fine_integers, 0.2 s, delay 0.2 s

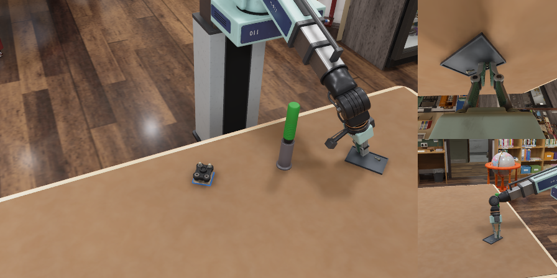R 602 89 22, -1 42 -91, -100 -2 0, 9. Base. Camera 1270 -720 879, -69 30 -66, 40 92 0
60169,8864,2207,-19966,19674,4481,859,0,0,0

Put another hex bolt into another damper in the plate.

60257,8828,2416,-20525,19186,4605,636,0,1,0
